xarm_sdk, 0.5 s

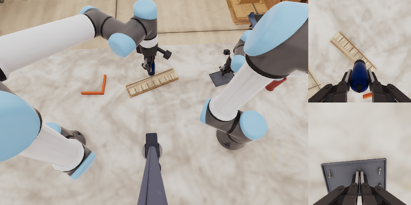R 438 -473 28, 0 0 -100, 17 -98 0, 2. L 377 -14 223, -1 -4 -100, -92 40 -1, 36. Camera -100 -3 841, 41 -2 -91, -6 -100 0
right.set_servo_cartesian([438.2, -473.2, 28.2, 180.0, -0.1, 10.0])
right.set_gripper_position(18)
left.set_servo_cartesian([376.9, -14.3, 222.6, -179.5, -2.4, -113.5])
left.set_gripper_position(361)

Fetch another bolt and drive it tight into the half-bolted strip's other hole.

right.set_servo_cartesian([438.2, -472.2, 34.2, 180.0, 0.0, 10.0])
right.set_gripper_position(0)
left.set_servo_cartesian([376.9, -14.3, 219.5, -179.4, -2.4, -113.5])
left.set_gripper_position(263)
